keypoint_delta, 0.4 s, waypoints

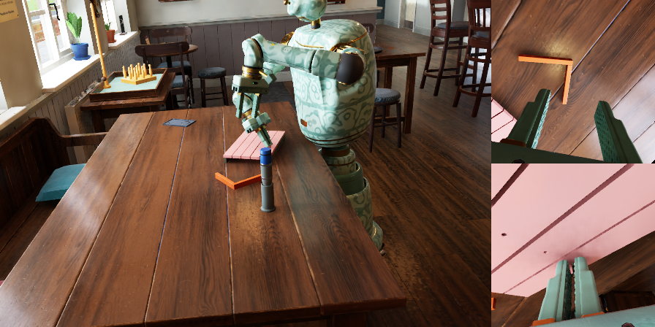R 52 631 1677, 42 82 -39, 72 -4 69, 6. L -22 412 1383, -20 98 -7, -86 -21 -47, 47. Base. Camera 683, -2 39 92, 100 6 0

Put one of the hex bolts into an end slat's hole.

R500500500492501492510500509 L500500500 B500500500
